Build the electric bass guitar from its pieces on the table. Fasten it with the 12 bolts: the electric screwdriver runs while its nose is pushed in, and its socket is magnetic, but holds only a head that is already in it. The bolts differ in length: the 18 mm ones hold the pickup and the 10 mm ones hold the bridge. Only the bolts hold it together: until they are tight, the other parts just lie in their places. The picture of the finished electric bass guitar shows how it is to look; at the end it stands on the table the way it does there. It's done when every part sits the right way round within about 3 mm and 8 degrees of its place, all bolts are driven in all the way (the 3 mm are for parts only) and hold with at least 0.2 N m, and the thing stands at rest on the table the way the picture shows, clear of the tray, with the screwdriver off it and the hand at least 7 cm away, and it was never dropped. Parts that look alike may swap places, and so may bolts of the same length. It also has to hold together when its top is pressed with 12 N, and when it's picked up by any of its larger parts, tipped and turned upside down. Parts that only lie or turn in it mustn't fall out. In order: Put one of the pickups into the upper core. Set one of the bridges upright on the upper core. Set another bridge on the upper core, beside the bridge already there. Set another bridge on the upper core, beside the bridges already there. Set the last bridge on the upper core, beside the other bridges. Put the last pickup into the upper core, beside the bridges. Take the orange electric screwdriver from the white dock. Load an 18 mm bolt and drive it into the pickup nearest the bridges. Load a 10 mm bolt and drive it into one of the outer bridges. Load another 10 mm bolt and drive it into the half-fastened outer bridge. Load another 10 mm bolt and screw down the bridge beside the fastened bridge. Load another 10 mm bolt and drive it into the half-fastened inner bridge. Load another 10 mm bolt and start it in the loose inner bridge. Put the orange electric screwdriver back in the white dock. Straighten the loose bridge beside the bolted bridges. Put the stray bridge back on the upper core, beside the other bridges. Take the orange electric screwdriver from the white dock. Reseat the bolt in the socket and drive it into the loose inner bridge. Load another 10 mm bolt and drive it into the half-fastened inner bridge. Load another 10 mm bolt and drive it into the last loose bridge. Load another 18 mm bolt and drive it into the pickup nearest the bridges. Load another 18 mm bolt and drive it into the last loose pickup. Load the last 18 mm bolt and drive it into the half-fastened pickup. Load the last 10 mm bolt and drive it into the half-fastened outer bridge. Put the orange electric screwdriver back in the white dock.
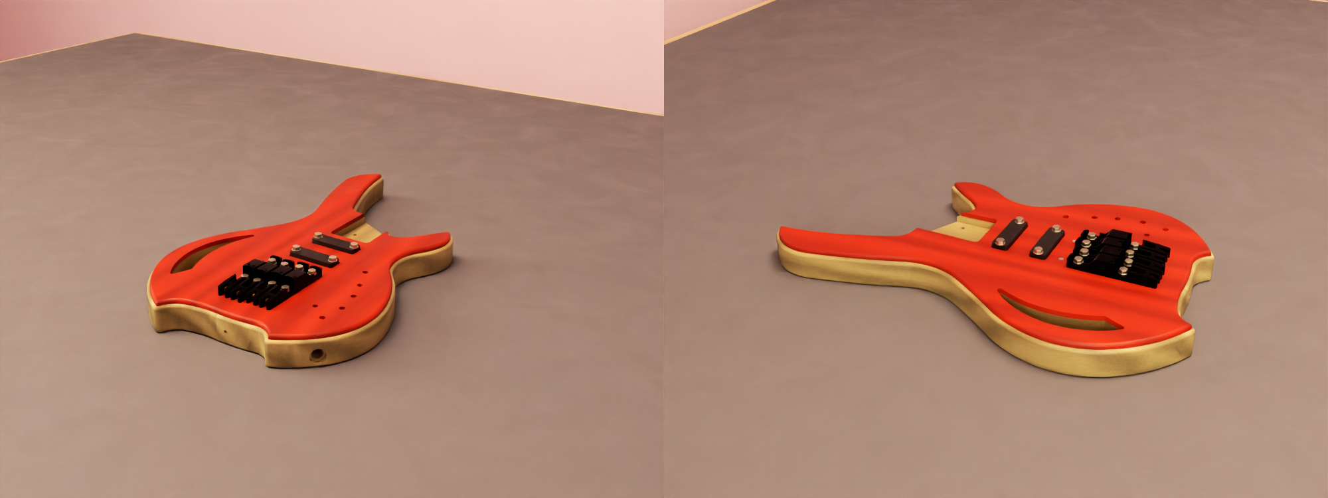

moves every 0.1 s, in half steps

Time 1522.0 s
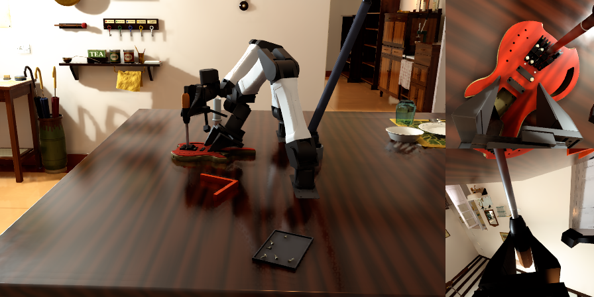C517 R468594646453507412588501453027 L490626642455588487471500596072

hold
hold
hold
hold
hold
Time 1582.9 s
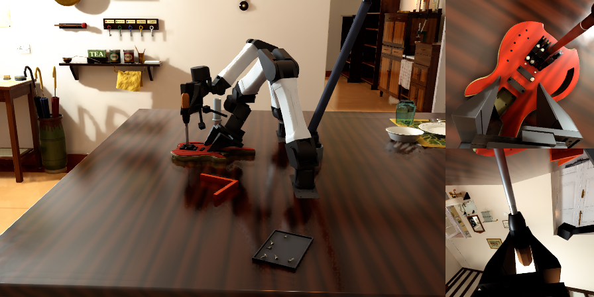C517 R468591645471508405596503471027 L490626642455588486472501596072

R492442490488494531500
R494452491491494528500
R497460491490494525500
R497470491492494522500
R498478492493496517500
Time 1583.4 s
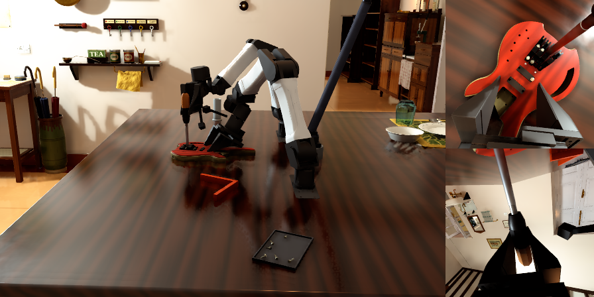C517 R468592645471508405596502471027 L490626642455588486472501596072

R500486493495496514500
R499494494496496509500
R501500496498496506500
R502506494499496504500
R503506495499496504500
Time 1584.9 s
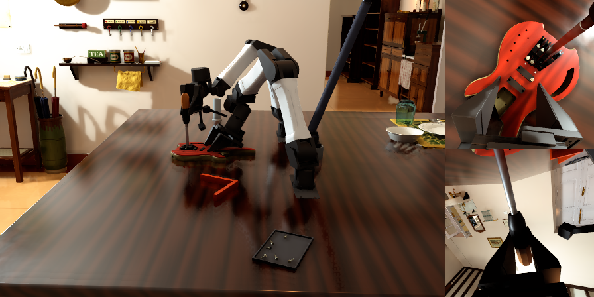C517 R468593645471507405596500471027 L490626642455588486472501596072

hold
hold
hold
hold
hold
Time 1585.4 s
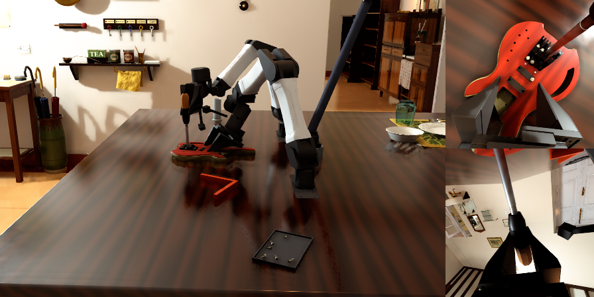C517 R468593645471507405596500471027 L490626642455588486472501596072

hold
hold
hold
hold
hold
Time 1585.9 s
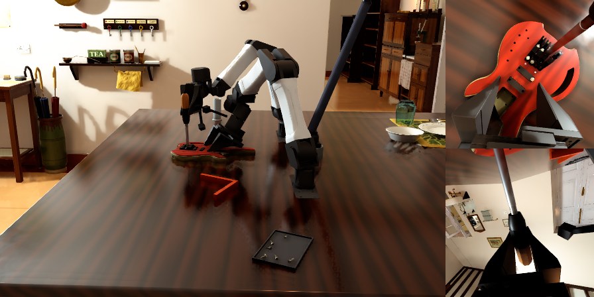C517 R468593645471506405596500471027 L490626642455588486472501596072

hold
hold
hold
hold
hold
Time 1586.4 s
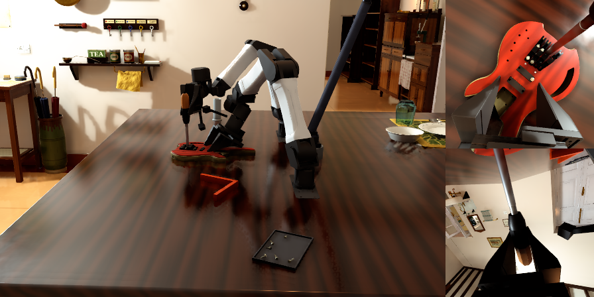C517 R468593645471506405596500471027 L490626642455588486472501596072

hold
R503508495502496504500
R505512496
R505518496504496501500
R507528497504496498500
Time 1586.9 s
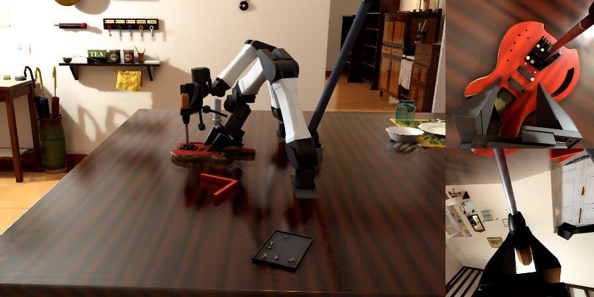C517 R468593645471506405596500471027 L490626642455588486472501596072

R508538498506498495500
R510548500507498490500
R513558502510498485500
R515566503512500479500
R514572505513502475500
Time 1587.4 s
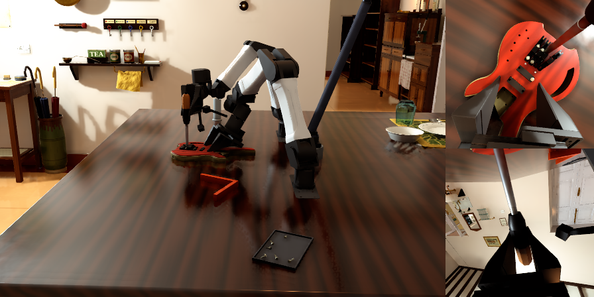C517 R468594645473505404596502473027 L490626642455588486472501596072

R514572505514504473500
R514570507
hold
hold
hold
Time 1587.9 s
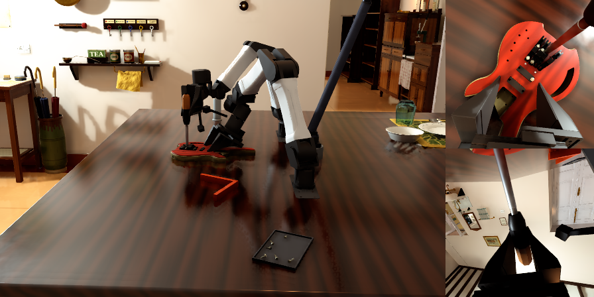C517 R469594645473505404596502473027 L490626642455588486471501596072

hold
R514568505515504471500
hold
hold
hold
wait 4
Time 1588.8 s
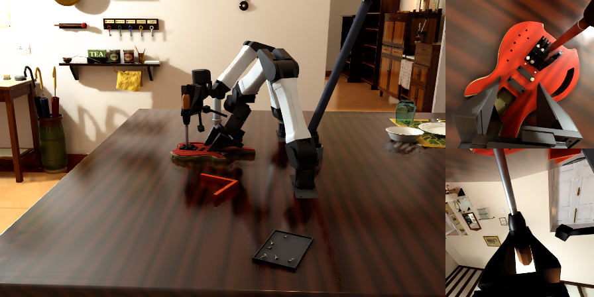C517 R469594645473505404596502473027 L490626642455588486471501596072

hold
hold
hold
hold
hold
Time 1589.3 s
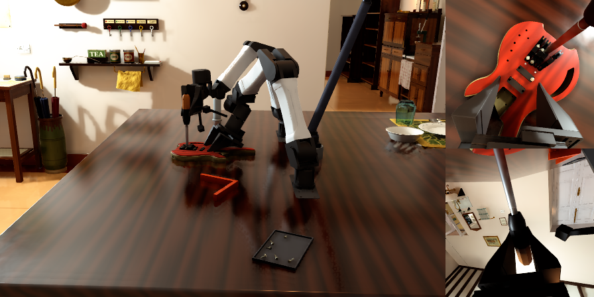C517 R469594645473505404596502473027 L490626642455588486471501596072

hold
hold
hold
hold
hold
hold
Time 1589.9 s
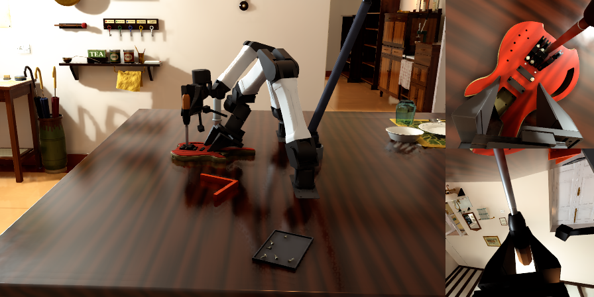C517 R469594645473505404596502473027 L490626642455588486471501596072

hold
hold
hold
hold
hold
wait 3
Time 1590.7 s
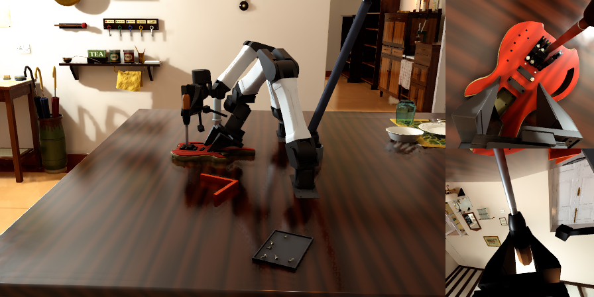C517 R469594645473505404596502473027 L490626642455588486471501596072

hold
hold
hold
hold
hold
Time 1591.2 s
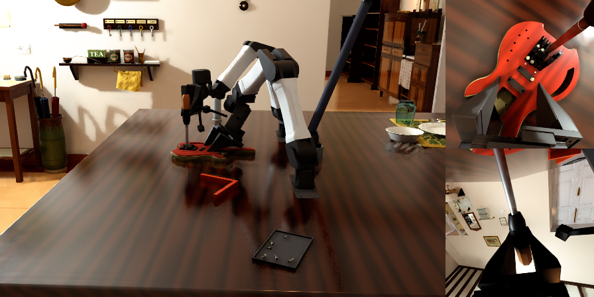C517 R469594645473505404596502473027 L490626642455588486471501596072

hold
hold
hold
hold
hold
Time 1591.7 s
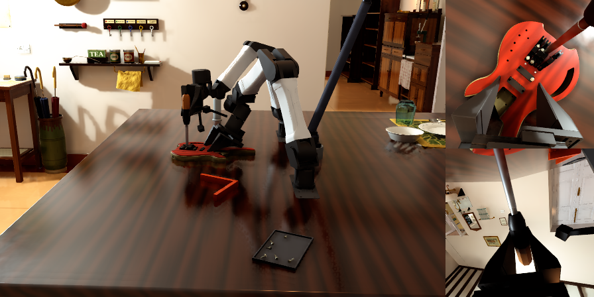C517 R469594645473505404596502473027 L490626642455588486471501596072

hold
hold
hold
hold
hold
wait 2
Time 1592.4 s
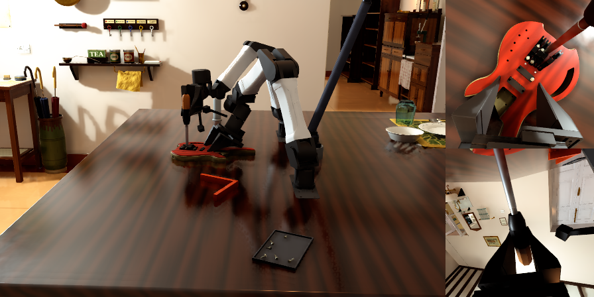C517 R469594645473505404596502473027 L490626642455588486471501596072

hold
hold
hold
hold
hold
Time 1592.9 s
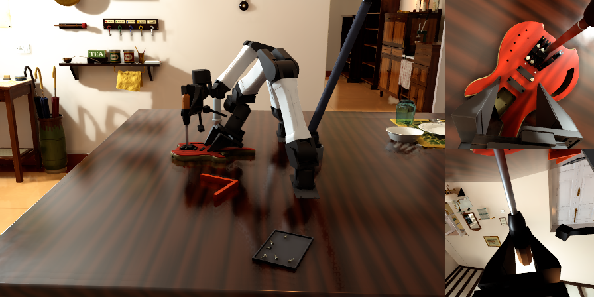C517 R469594645473505404596502473027 L490626642455588486471501596072

hold
hold
hold
hold
hold
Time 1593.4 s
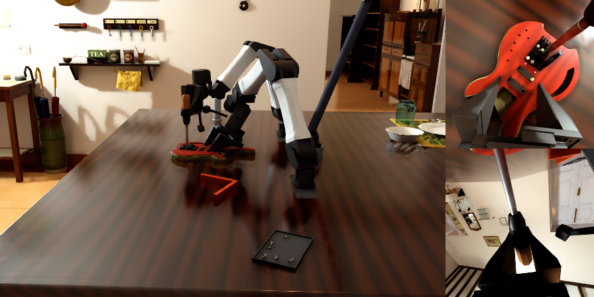C517 R469594645473505404596502473027 L490626642455588486471501596072

hold
R513566506
R511560505514504476500
R511550505513502477500
R509534501511502484500
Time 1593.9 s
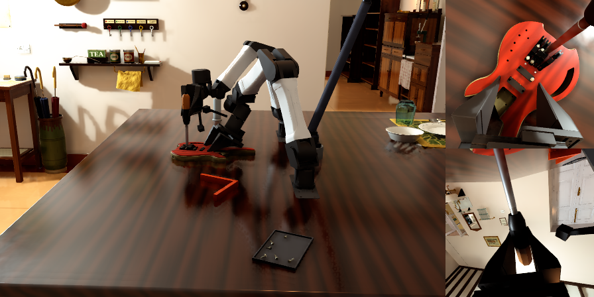C517 R469594645473505404596502473027 L490626642455588486471501596072

R506520499510502490500
R503512499507502493500
R501508498505502496500
R500508500505502496500
R500506500
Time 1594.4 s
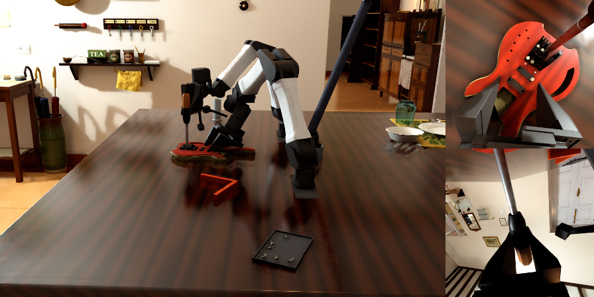C517 R469592645473505404596503473027 L490626642455588486471501596072

hold
hold
hold
hold
hold
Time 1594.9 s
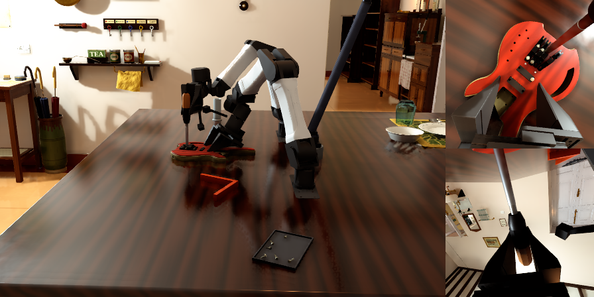C517 R469592645473505404596503473027 L490626642455588486471501596072

hold
hold
hold
hold
hold
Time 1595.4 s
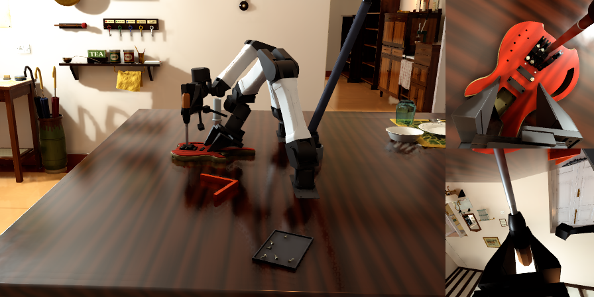C517 R469592645473505404596503473027 L490626642455588486471501596072

hold
hold
hold
hold
hold
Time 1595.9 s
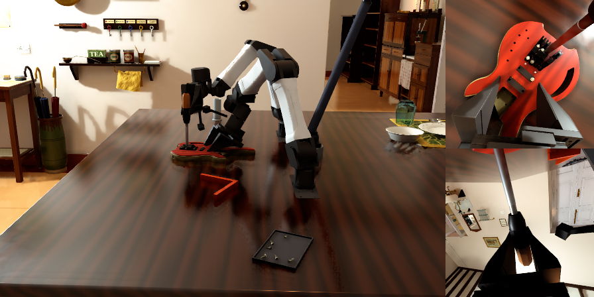C517 R469592645473505404596503473027 L490626642455588486471501596072

R500508500502502497500
hold
hold
hold
hold
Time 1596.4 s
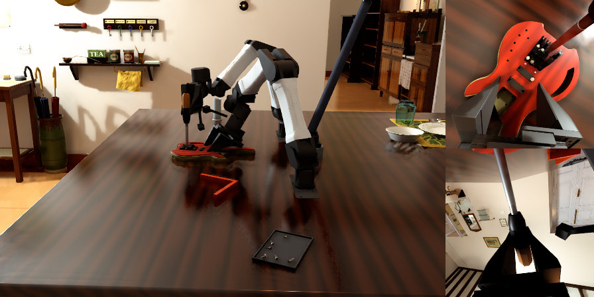C517 R468592645473506404596503473027 L490626642455588486471501596072

hold
hold
hold
hold
hold
hold
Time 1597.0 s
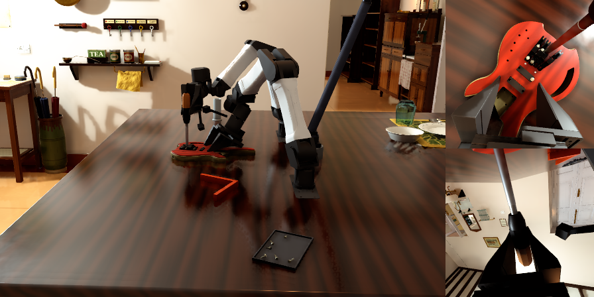C517 R468592645473506404596503473027 L490626642455588486471501596072

hold
hold
hold
hold
hold
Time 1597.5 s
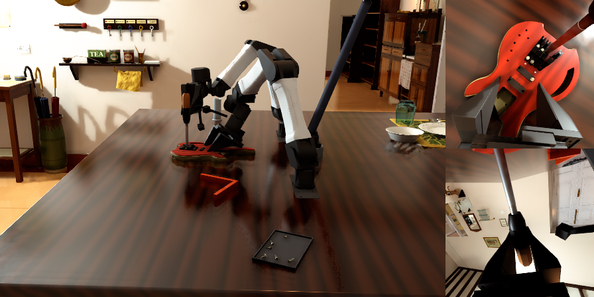C517 R468592645473506404596503473027 L490626642455588486471501596072

hold
hold
hold
hold
hold
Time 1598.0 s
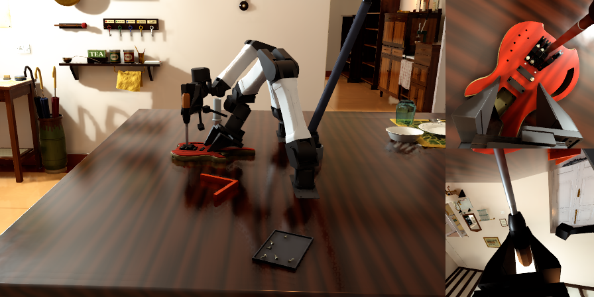C517 R468592645473506404596503473027 L490626642455588486471501596072

hold
hold
hold
hold
hold
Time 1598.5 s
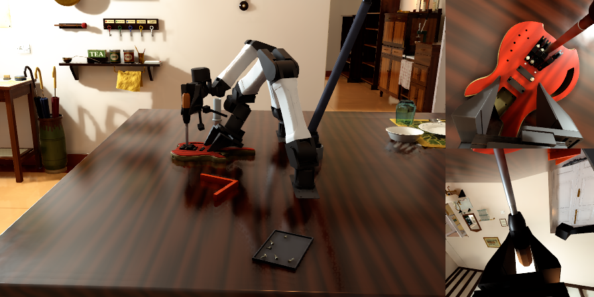C517 R468592645473506404596503473027 L490626642455588486471501596072

hold
hold
hold
L539554493500504468500
hold
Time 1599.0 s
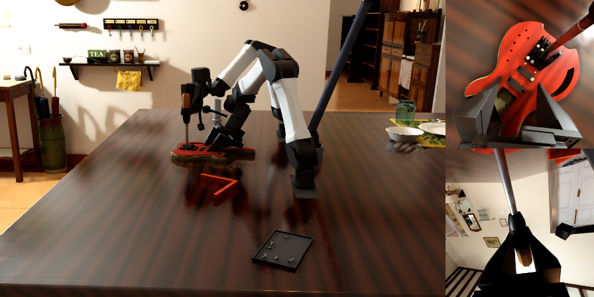C517 R468592645473506404596503473027 L490626642455588486471501596072

hold
hold
hold
hold
hold
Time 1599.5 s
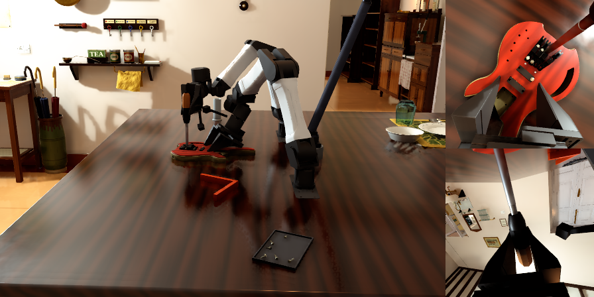C517 R468592645473506404596503473027 L490626642455588486471500596072

hold
hold
hold
hold
hold
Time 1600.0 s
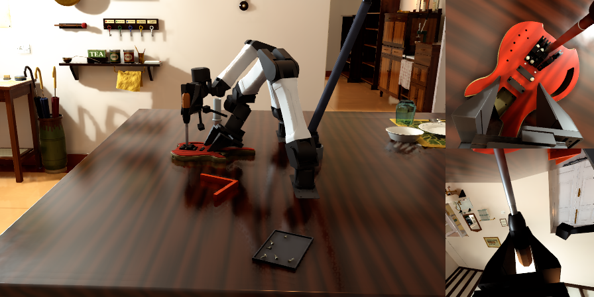C517 R468592645473506404596503473027 L490626642455588486471500596072

hold
hold
hold
hold
hold
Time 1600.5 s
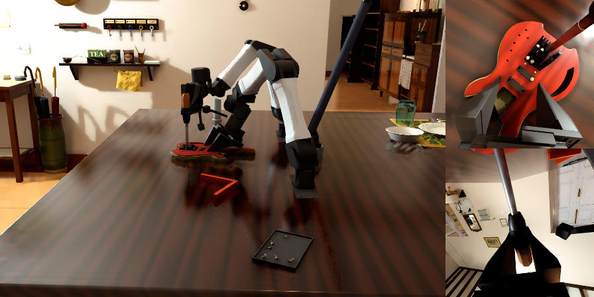C517 R468592645473506404596503473027 L490626642455588486472501596072

hold
hold
hold
hold
hold
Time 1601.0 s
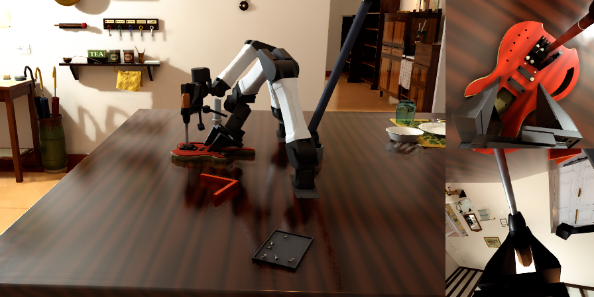C517 R468592645473506404596503473027 L490626642455588486472501596072

hold
hold
hold
hold
hold
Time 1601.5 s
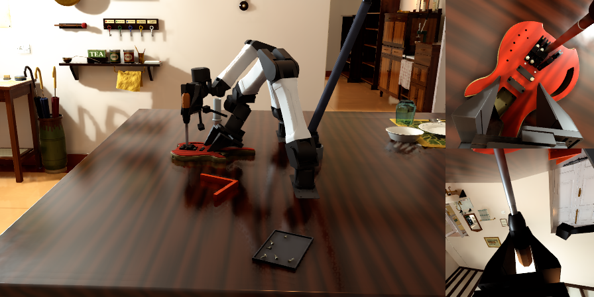C517 R468592645473506404596503473027 L490626642455588486472501596072

hold
hold
hold
hold
hold
